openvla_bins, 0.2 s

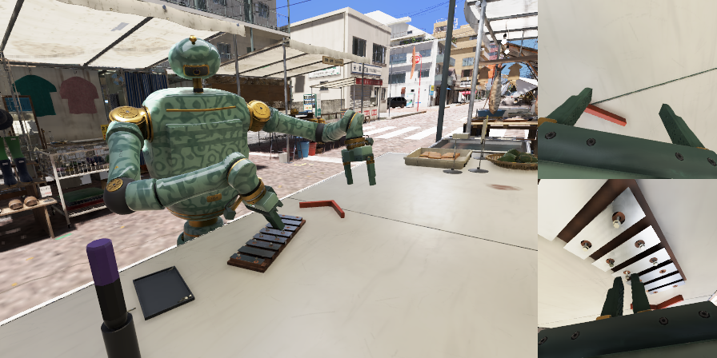R 25 129 786, 48 72 50, -63 -11 77, 13. L 323 9 975, 17 98 8, 38 1 -93, 105. Base. Camera 374, -5 -97 -25

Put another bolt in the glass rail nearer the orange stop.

111 123 119 123 125 133 26 128 128 128 128 128 128 242 128 128 128
